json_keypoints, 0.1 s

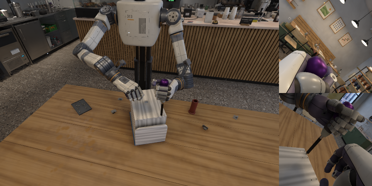R 615 107 267, 12 32 -94, 33 88 34, 4, tips 18 33 106, 19 61 108, 7 44 74, -10 40 66, -21 39 60. L 634 169 375, 24 -97 8, -96 -25 -10, 0, tips 36 -63 104, 19 -34 73, 5 -34 72, -9 -31 65, -22 -30 62. Base. Camera 1101 232 712, -77 -17 -62, -22 98 0
{"right": {"points": [601.3, 68.4, 380.3, 611.2, 96.1, 263.4, 619.2, 117.3, 271.5], "thumb": [17.9, 33.2, 106.4], "index": [18.6, 60.7, 107.7], "middle": [6.6, 43.7, 74.3], "ring": [-9.6, 40.2, 65.7], "little": [-21.5, 39.3, 59.5]}, "left": {"points": [605.1, 284.7, 365.3, 624.3, 166.1, 374.4, 643.5, 171.1, 376.4], "thumb": [36.1, -62.8, 103.7], "index": [19.4, -34.5, 72.9], "middle": [5.3, -33.9, 71.5], "ring": [-9.1, -31.4, 64.5], "little": [-21.6, -30.4, 61.7]}, "base": [0.0, 0.0, 0.000]}

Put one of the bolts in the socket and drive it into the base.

{"right": {"points": [601.3, 68.1, 380.6, 611.2, 95.9, 263.7, 619.1, 116.8, 271.8], "thumb": [17.9, 33.1, 106.4], "index": [18.6, 60.7, 107.6], "middle": [6.6, 43.8, 74.4], "ring": [-9.6, 40.4, 65.4], "little": [-21.1, 39.4, 58.8]}, "left": {"points": [605.4, 286.6, 365.1, 624.6, 168.1, 374.4, 643.9, 173.1, 376.4], "thumb": [33.3, -74.3, 96.8], "index": [21.2, -44.4, 54.0], "middle": [8.3, -41.9, 54.5], "ring": [-9.9, -41.4, 53.5], "little": [-21.5, -39.4, 50.6]}, "base": [0.0, 0.1, 0.000]}
